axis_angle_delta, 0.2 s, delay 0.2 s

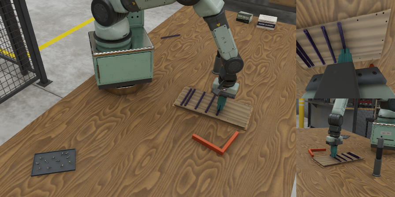R 303 369 36, 0 -1 -100, 65 76 0, 3. Camera 1068 -148 809, -74 19 -65, 24 97 1

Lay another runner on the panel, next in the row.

position: 0.1 0.0 -0.3; gripper: 0.0
